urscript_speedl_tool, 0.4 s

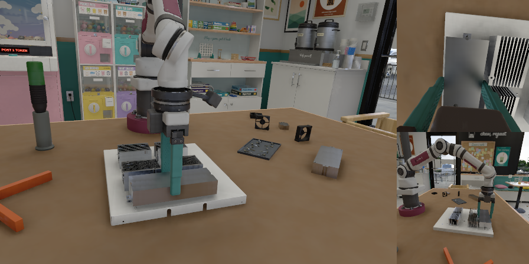R -40 244 468, 0 100 0, -35 0 94, 59. Camera 298, 2 30 95, 100 -5 0

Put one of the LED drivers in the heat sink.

speedl(in_tool([0.000, 0.001, 0.009, 0.00, 0.00, 0.00]), a=5)
rq_move(98)
